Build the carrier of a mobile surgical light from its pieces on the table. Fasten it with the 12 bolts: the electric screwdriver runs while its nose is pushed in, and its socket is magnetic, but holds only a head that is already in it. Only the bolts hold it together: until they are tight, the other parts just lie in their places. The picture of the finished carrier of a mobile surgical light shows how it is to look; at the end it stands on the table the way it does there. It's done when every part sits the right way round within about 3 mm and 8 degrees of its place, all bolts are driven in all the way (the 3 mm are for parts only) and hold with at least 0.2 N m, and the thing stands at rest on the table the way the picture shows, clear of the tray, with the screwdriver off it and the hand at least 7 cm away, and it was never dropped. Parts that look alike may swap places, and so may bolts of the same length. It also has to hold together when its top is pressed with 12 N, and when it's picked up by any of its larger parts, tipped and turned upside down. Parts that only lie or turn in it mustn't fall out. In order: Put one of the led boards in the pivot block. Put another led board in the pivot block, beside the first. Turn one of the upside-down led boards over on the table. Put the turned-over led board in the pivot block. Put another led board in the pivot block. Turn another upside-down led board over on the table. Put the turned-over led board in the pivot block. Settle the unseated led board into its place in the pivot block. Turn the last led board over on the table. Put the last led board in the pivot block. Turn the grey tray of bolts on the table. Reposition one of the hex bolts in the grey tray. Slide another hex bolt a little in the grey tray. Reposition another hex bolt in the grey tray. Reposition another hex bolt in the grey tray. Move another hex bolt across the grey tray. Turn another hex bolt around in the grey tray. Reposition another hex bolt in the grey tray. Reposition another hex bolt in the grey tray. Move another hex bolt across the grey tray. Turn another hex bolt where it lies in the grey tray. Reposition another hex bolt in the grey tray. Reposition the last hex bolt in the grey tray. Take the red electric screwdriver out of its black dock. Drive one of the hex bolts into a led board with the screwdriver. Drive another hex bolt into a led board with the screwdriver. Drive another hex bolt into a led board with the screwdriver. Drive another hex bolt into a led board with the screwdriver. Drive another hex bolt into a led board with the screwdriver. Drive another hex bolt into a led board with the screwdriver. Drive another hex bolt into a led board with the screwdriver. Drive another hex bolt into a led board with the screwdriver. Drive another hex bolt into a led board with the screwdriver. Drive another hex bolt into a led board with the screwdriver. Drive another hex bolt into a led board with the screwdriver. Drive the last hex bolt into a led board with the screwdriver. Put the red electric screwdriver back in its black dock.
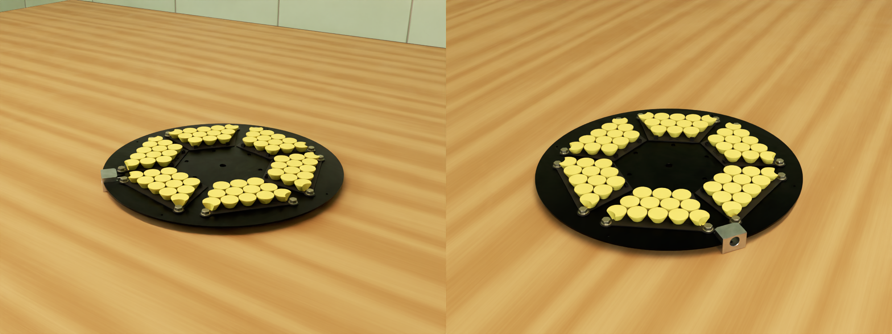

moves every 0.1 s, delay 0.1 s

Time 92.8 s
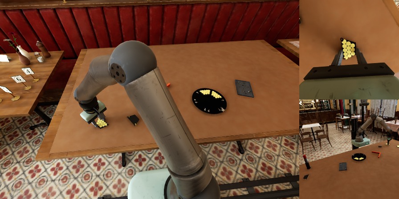C551 R431662346500600500439500421040e491544314

R500500500500500500497
hold
R500500500500500500497
hold
R500501500500500500497
R500501500500500500497
hold
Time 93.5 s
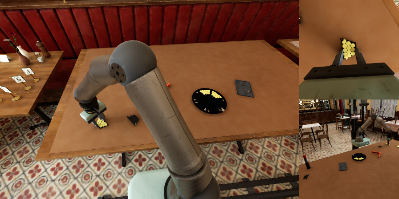C551 R431662346500600500439500421037e491544314

R500498500500500500497
R500490499
R503482499500501500500
R513478502500503500500
R525479504500506500500
R536484506500509500500
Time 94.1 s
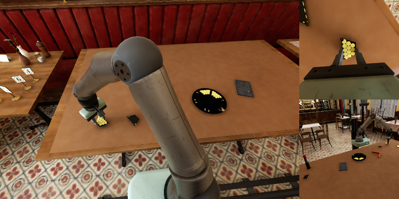C551 R436654346500600500436500423037e498538310

R544488508500510500500
R548489510500511500500
R549489511500512499500
R549489511500512499500
R549489510500511500500
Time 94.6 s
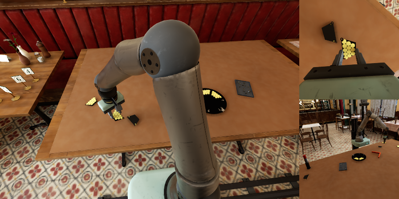C551 R461648351500600501422501438037e512530303

R550490510500511500500
R549491510499511500500
R549491510499512499500
R549492511500512499500
R548493512500511500500
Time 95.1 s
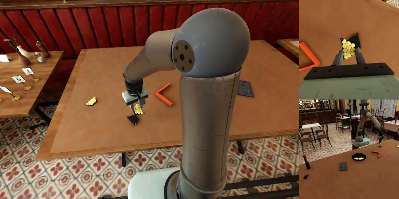C551 R488642357500600500410500457037e523525297

R548493512500511500500
R549495511500511499500
R549498510500511499500
R550500511500511500500
R551501510500511500500
